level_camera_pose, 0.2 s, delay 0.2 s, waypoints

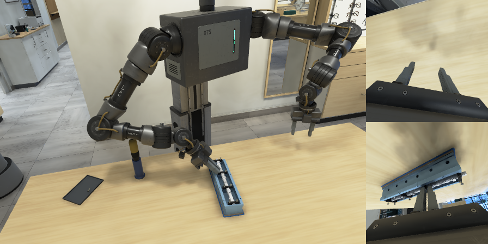R 95 672 742, 65 74 -14, 22 0 98, 6. L 505 628 913, 0 100 0, 97 0 -25, 60. Base. Camera 744, -3 51 86, 100 7 0
R524668435565574486522500598006 L626657478500600500597500475060 B500500500

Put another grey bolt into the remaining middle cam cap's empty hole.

R524668435565574485522500598000
